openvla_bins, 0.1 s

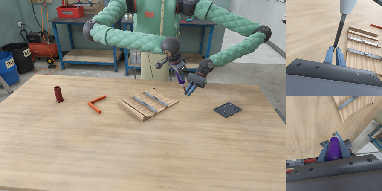R 193 -98 1110, 33 58 75, -44 -61 66, 34. L 257 -12 1237, -59 79 -17, -70 -38 61, 11. Base. Camera 760, 0 -85 -53

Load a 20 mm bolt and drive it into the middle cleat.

128 128 128 128 128 128 0 129 127 128 128 128 128 26 128 128 128
